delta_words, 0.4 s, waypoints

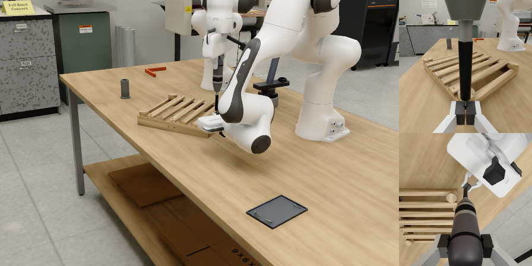R 73 356 1477, 1 100 -1, -41 0 -91, 35. L 77 540 1467, -44 0 90, 90 0 44, 2. Camera 658, 1 38 92, 100 -3 0

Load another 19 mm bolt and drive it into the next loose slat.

R down 9 near 1 tipaway 0 close 35 L up 1 tipaway 0 close 2
